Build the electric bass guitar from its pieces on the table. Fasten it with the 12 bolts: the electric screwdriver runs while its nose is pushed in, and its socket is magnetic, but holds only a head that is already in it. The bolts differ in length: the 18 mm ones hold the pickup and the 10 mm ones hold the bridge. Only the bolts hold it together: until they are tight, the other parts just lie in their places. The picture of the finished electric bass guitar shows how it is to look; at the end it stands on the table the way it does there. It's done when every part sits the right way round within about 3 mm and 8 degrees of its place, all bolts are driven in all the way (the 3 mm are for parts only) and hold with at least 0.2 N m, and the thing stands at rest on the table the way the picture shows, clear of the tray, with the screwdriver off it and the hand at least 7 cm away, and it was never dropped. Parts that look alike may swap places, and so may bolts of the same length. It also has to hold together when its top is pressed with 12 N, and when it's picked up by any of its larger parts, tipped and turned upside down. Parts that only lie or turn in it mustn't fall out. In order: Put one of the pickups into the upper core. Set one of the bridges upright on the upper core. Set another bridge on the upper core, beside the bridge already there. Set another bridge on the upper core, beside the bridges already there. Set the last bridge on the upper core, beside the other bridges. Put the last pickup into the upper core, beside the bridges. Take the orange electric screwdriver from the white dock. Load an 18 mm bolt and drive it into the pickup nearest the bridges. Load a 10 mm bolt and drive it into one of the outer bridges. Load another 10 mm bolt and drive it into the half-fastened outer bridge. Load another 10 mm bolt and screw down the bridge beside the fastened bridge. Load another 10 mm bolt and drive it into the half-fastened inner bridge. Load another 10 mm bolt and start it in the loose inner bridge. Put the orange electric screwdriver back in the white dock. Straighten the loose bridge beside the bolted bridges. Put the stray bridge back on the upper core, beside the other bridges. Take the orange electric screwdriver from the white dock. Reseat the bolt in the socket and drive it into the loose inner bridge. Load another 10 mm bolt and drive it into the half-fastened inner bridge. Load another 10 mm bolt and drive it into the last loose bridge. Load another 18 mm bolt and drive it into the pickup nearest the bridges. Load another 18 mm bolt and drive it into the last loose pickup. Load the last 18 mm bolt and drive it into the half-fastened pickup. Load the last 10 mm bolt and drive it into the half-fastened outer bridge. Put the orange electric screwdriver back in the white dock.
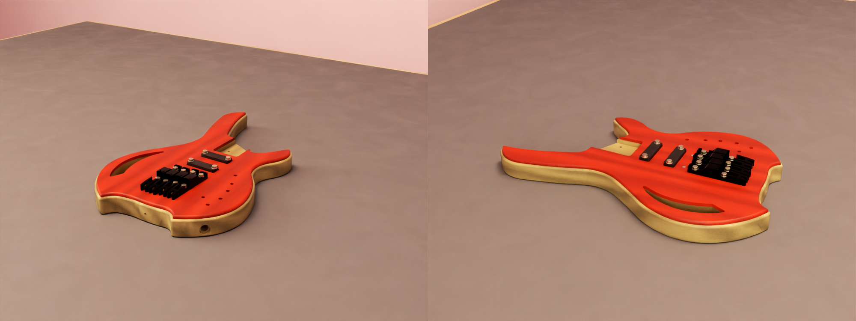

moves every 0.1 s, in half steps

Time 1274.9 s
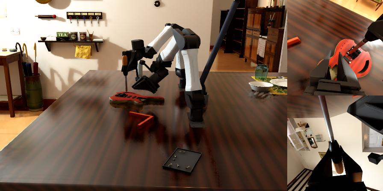C517 R476587636458509410591501458029 L489610626427564475468500595024

R490490518
R486488513
R487482508
R488480504
R489480502
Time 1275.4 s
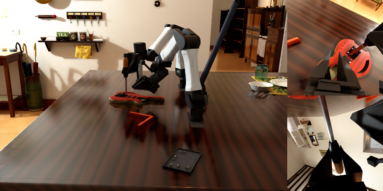C517 R476590638455507411589504455029 L489610626427564475468500595024

hold
hold
hold
R494476498
hold
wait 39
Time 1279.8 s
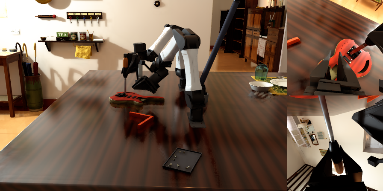C517 R475590639454507411589505454029 L489610626427564475468500595024

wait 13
R494478498
R493480500
R493482500
R494484501
R494484501
R496484499
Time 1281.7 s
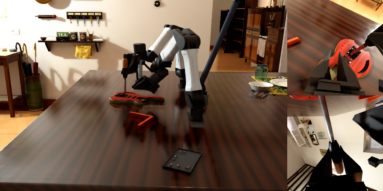C517 R475591639454507412589505454029 L489610626427564475468500595024

R496486499
R497486498
R497486498
R495486497
hold
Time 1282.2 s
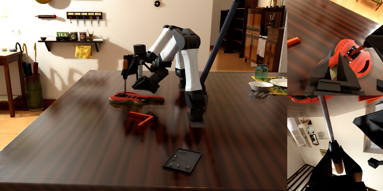C517 R475593639454507412589505454029 L489610626427564475468500595024

R495482497
hold
R497478498
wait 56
R495478497
hold
R493478495
R492478494
hold
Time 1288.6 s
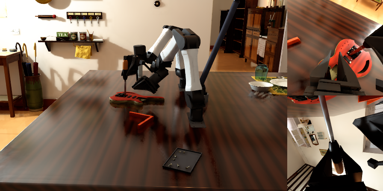C517 R475594639454506411589505455029 L489610626427564475468500595024

hold
hold
hold
hold
hold
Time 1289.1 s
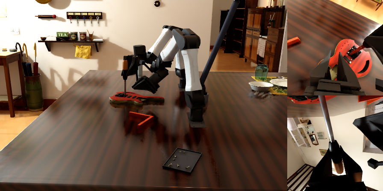C517 R475594639455506411589505455029 L489610626427564475468500595024

hold
hold
hold
hold
hold
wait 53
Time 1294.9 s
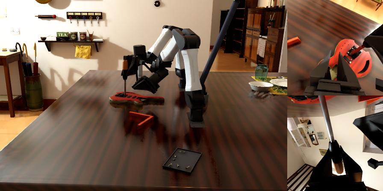C517 R475594639455506411589505455029 L489610626427564475468500595024

hold
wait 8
R494484498497500508500
R496494499498500506500
R499508502500502500500
R504528505503502495500
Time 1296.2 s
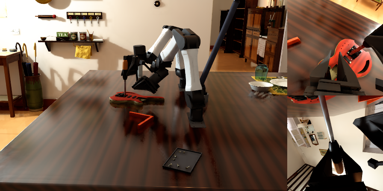C517 R475594639455506411589505455029 L489610626427564475468500595024

R507546507506502487500
R509562508511502481500
R512572511512502476500
R515576510514502473500
R516576511
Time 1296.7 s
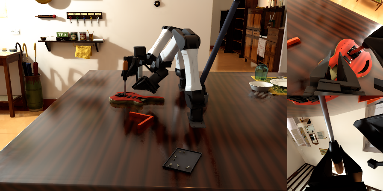C517 R475596639455505411589504455029 L489610626427564475468500595024

R515574510
R515572510517502473500
R513570509
hold
R512568508
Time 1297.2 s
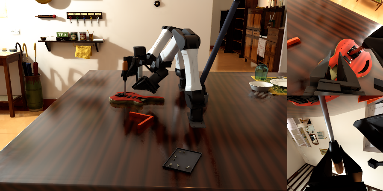C517 R475596639455506411589503455029 L489610626427564475468500595024

hold
R513568509
hold
hold
R515568510
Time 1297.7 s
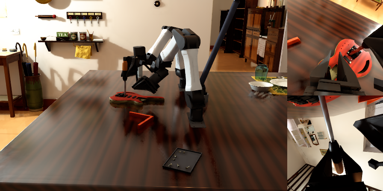C517 R475596639455506411589503455029 L489610626427564475468500595024

hold
R514568512
hold
R514568512
hold
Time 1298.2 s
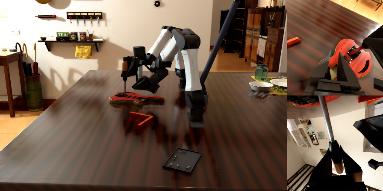C517 R475596639455507411589503455029 L489610626427564475468500595024

R515568510
hold
R516568511
hold
hold
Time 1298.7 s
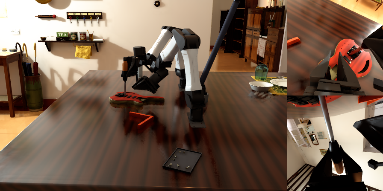C517 R475596639455506411589503455029 L489610626427564475468500595024

hold
R515568510
hold
hold
R515568510
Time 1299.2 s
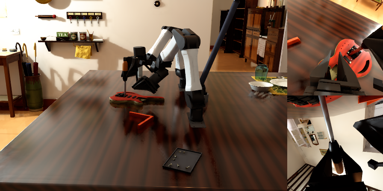C517 R475596639455506411589503455029 L489610626427564475468500595024

hold
hold
hold
R516566511
hold
